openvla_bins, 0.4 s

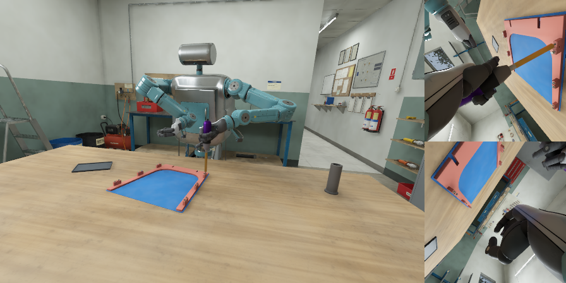R -265 -34 911, -92 23 -30, 36 24 -90, 5, tips 17 32 106, 18 62 108, 6 43 74. L -43 3 748, -40 54 -74, 90 9 -42, 0, tips 65 -95 79, 21 -32 77, 5 -28 63. Base. Camera 353, 4 -97 -24

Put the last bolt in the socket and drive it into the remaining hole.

128 128 128 128 128 128 15 128 128 128 128 128 128 128 128 128 128 131 128 128 128 128 0 128 128 128 128 128 128 128 128 128 128 128 128
